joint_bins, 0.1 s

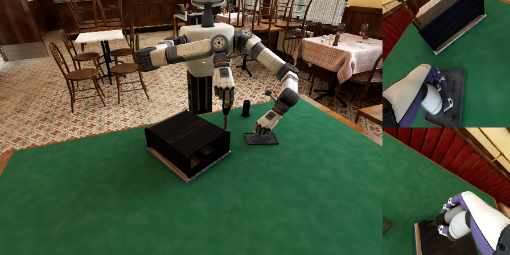R joints 96 33 -82 95 62 -91 74, 625 -131 1021, -2 3 -100, 97 -25 -3, 26, tips 14 22 124, 24 62 126, 5 64 126, -10 43 56, -22 42 51. L joints 58 30 -63 76 91 -67 -39, 579 81 782, -15 -4 -99, -26 97 0, 2, tips 18 -34 106, 18 -60 108, 6 -44 74, -10 -40 66, -21 -39 59. Torso joints 622. Base. Camera 1361 -492 1441, -80 22 -55, 29 96 -4

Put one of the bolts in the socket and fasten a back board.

127 128 128 128 127 128 129 29 128 128 128 128 128 128 128 128 128 128 128 128 128 128 128 128 128 128 128 128 128 128 7 128 128 128 128 128 128 128 128 128 128 128 128 128 128 128 128 128 128 128
